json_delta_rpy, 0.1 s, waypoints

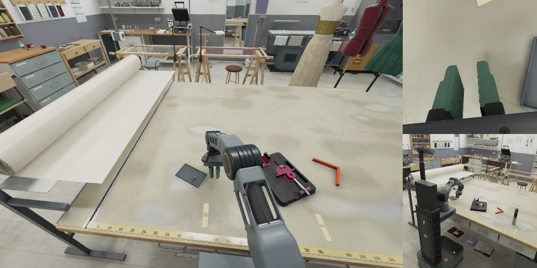R 508 151 830, -65 -10 -75, 12 96 -23, 19. Base. Camera 25 174 1502, 76 7 -64, 9 -100 0

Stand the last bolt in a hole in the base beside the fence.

{"arm": {"position": {"x": 5.8, "y": 63.3, "z": -2.7}, "rotation": {"roll": 9.4, "pitch": 6.0, "yaw": -12.5}}}
